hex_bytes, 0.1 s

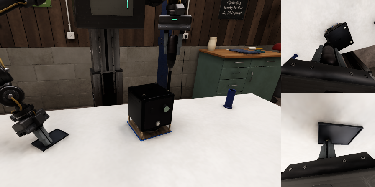R -353 429 500, 44 90 -6, 13 0 99, 3. L 120 92 619, -1 100 -2, -95 0 30, 35. Base. Camera 447, 1 40 92, 100 -2 0

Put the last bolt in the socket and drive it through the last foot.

800800800800800800FFF801800811800800800FF7800800800
